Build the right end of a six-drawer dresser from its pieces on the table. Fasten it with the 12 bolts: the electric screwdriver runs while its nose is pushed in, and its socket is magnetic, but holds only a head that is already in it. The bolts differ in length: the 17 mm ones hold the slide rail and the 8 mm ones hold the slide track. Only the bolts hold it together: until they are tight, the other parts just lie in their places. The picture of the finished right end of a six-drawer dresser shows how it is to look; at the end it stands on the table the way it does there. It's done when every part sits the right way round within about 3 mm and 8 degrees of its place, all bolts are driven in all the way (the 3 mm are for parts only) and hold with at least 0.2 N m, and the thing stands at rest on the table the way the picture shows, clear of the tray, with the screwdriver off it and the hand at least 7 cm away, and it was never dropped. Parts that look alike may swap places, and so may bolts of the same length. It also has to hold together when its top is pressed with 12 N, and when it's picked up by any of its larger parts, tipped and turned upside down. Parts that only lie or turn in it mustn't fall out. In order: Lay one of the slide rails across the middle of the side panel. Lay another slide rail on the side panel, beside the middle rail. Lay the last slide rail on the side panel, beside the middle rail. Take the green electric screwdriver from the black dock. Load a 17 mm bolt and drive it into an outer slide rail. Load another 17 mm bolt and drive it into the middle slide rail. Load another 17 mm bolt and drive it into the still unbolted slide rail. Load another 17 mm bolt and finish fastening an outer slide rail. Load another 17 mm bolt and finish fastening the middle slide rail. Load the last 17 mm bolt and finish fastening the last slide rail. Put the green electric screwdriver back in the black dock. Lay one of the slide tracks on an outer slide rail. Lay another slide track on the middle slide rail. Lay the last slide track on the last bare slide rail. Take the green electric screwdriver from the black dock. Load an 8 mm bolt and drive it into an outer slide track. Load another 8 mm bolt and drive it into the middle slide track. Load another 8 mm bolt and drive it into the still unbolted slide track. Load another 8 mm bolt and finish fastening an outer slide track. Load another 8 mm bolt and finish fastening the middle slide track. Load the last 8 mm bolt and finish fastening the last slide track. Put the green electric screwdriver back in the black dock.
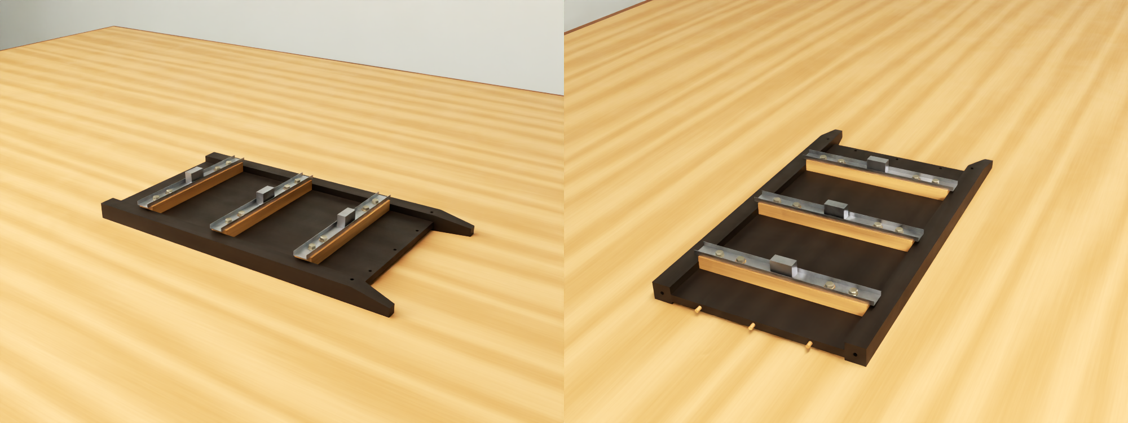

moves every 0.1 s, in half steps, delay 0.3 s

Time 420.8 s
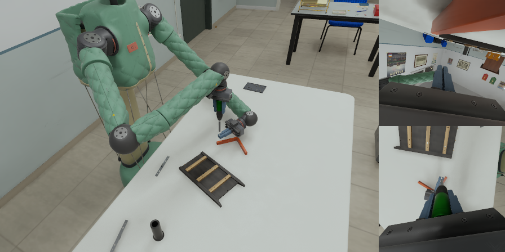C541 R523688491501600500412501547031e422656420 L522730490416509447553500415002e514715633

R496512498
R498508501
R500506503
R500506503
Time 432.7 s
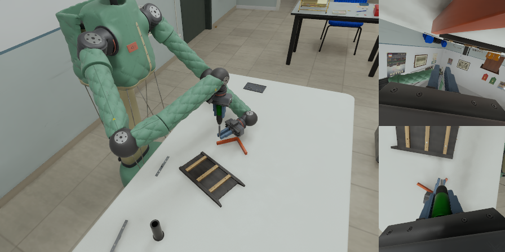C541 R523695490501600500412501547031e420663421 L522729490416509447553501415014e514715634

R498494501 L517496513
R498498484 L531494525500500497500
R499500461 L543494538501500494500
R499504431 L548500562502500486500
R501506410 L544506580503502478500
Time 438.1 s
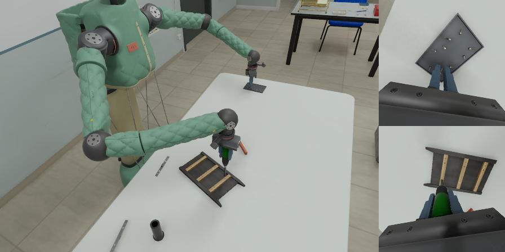C541 R524709433500600500411500546031e399657412 L595746644499600499498499400010e515655736

hold
hold
hold
hold
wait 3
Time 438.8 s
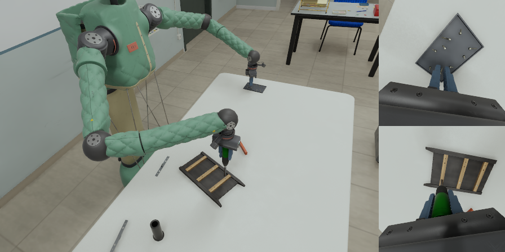C541 R524709433500600500411500546031e399657412 L595746644499600499498499400010e515655736

hold
hold
hold
hold
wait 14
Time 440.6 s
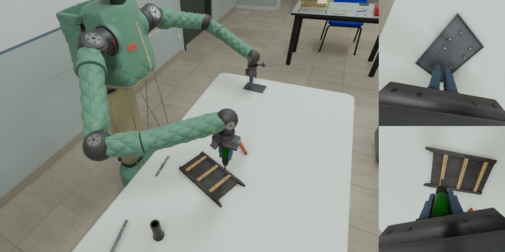C541 R524709433500600500411500546031e399657412 L595746644499600499498499400010e515655736

hold
hold
hold
hold
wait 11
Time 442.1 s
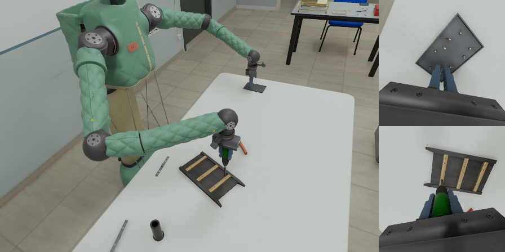C541 R524709433500600500411500546031e399657412 L595746644499600499498499400010e515655736

hold
hold
hold
hold
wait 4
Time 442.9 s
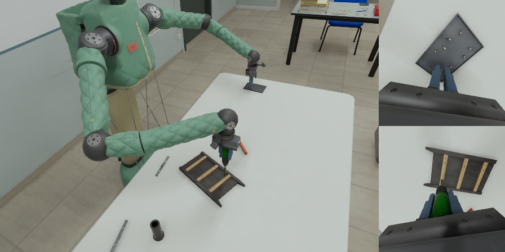C541 R524709433500600500411500546031e399657412 L595746644499600499498499400010e515655736

hold
hold
hold
hold
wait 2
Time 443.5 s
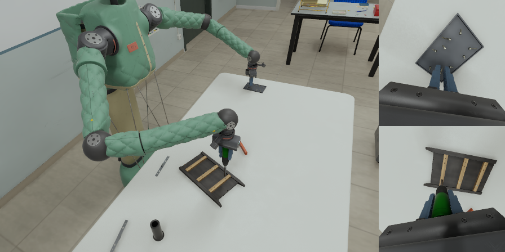C541 R524709433500600500411500546031e399657412 L595746644499600499498499400010e515655736

hold
hold
hold
hold
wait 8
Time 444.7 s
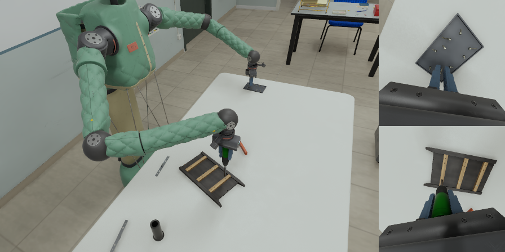C541 R524709433500600500411500546031e399657412 L595746644499600499498499400010e515655736

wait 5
R498498501
R500502503
R500504503
R501502502
R501502502
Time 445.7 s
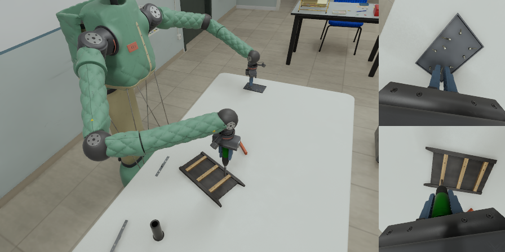C541 R524709433500600500411500546031e399658412 L595746644499600499498499400010e515655736

R498504501
R497506500
R496506498
R497504500
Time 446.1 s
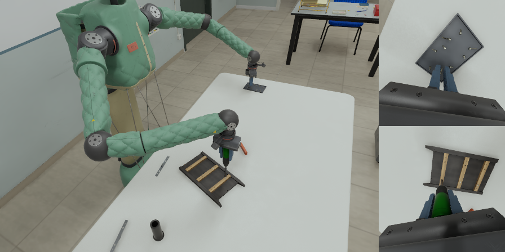C541 R525711434500600500411500546031e399658413 L595746644499600499498499400010e515655736

R497504500
R497506500
R497506500
R497496500
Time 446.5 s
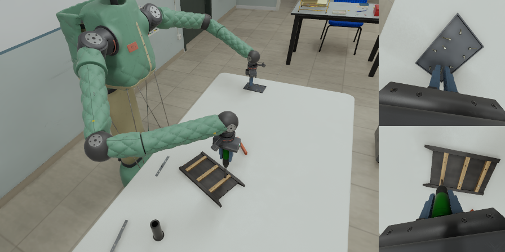C541 R525713434500600500411500546031e399659413 L595746644499600499498499400010e515655736

hold
hold
hold
hold
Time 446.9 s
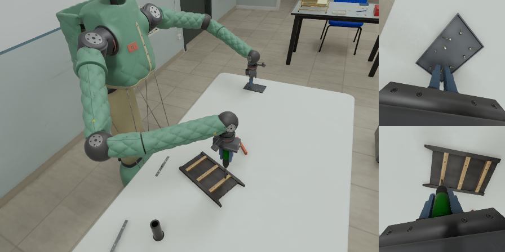C541 R525713434500600499411500546031e399659413 L595746644499600499498499400010e515655736

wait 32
R497498500
R497502500
R497506500
hold
R497506500
R497506500
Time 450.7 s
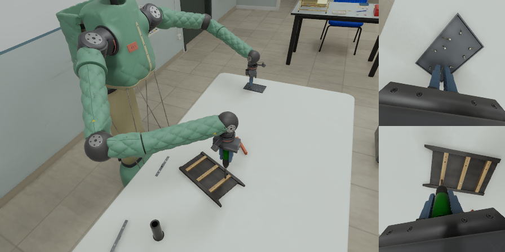C541 R525713434500600500411500546031e399659413 L595746644499600499498499400010e515655736

hold
hold
hold
hold
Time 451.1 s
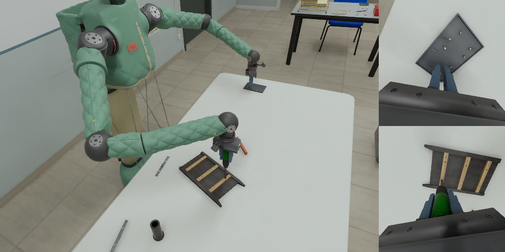C541 R525714434500600499411500546031e399660413 L595746644499600499498499400010e515655736

hold
R497506500e510526513
hold
R497508500 L494498499
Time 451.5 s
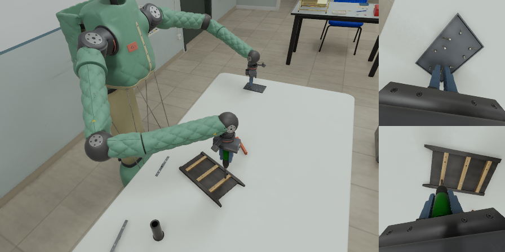C541 R525714434500600499411500546031e399660413 L595746644499600499498499400010e515655736

L490506497500502500500
L486512498500504500500
R497506500 L486514498502504499500
R497508500 L489510498
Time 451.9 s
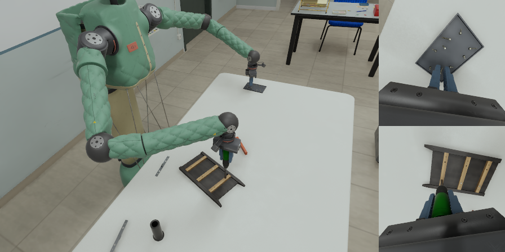C541 R525714434500600499411500546031e400662414 L595746644499600499498499400010e515655736

L493508498
L496506498
L499506498
L499506498
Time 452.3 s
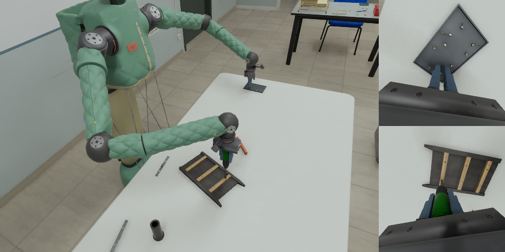C541 R525714434500600499411500546031e400662414 L593749644500600500496500400010e515656736

R497508500
hold
hold
hold
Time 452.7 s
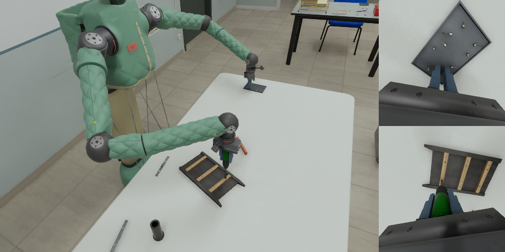C541 R525715434500600500411500546031e400662414 L593752644500600500496500400010e515657736

Le494532489
hold
R497508500
hold
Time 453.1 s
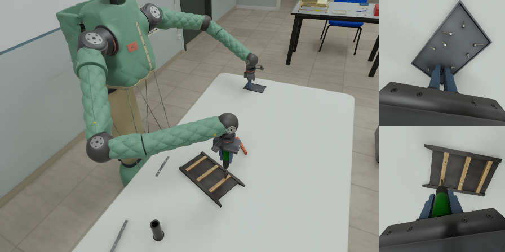C541 R525715434500600499411500546031e400663414 L593752644500600500496500400010e515657736

hold
hold
hold
hold
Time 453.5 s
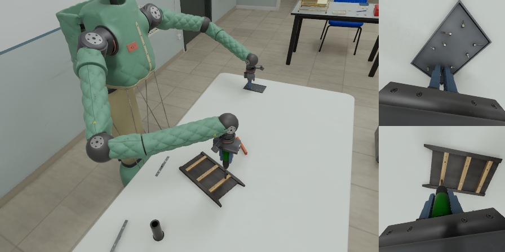C541 R525715434500600500411500546031e400663414 L593752643500600500496500400010e514660736

hold
R497508500
hold
hold
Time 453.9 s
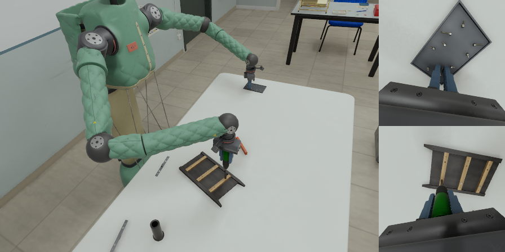C541 R525715434500600500411500546031e400663414 L593752643500600500496500400009e514659736

hold
hold
hold
R497508500
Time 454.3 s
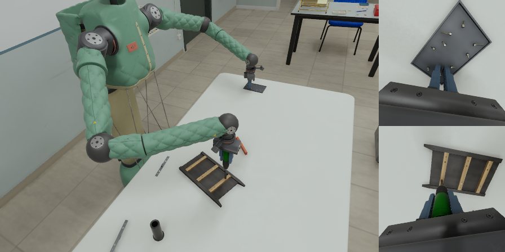C541 R525715434500600500411500546031e400663414 L593752643500600500496500400009e514659736

hold
hold
hold
hold
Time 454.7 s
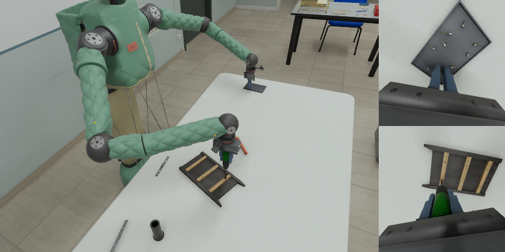C541 R525716434500600500411500546031e400663414 L593752643500600500496500400009e514659736

R496508501
hold
hold
hold
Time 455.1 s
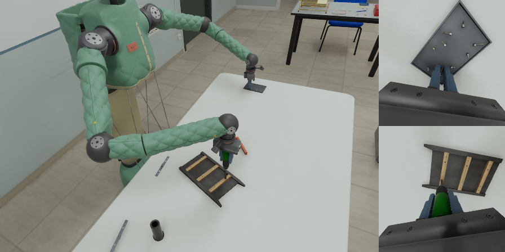C541 R525716434500600500411500546031e400663414 L593752643500600500496500400010e514659736

R497508500
hold
hold
hold
